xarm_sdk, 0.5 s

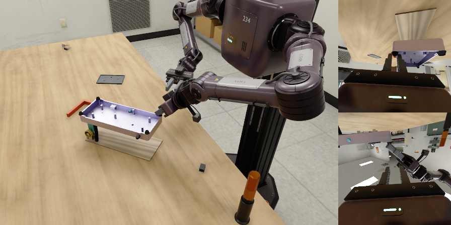R 372 -68 213, 71 71 0, -71 71 -1, 26. L 450 -10 161, 34 -62 -71, 88 48 0, 14. Base. Camera 758 764 782, -33 -73 -60, -91 41 0
right.set_servo_cartesian([372.4, -67.6, 212.7, -129.6, 89.6, -84.5])
right.set_gripper_position(201)
left.set_servo_cartesian([449.5, -9.6, 160.9, 179.9, 45.1, 118.4])
left.set_gripper_position(108)
base.move(0.0, 0.0, 0.0)

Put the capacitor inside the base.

right.set_servo_cartesian([372.4, -67.5, 212.7, -129.9, 89.6, -84.8])
left.set_servo_cartesian([448.2, -5.6, 167.7, 179.9, 45.1, 118.4])
left.set_gripper_position(193)
base.move(0.0, -0.1, 0.0)
